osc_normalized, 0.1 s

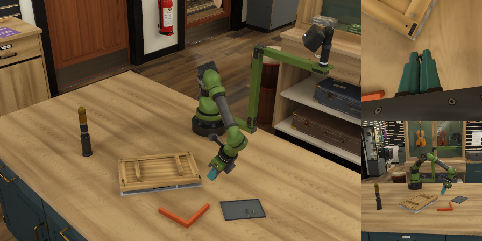R 331 310 64, 4 -44 -90, -100 -8 -1, 6. Camera 1329 1145 1051, -61 -61 -50, -71 70 0

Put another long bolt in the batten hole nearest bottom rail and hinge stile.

[0.012, -0.066, 0.012, -0.050, -0.017, 0.095, 1.00]
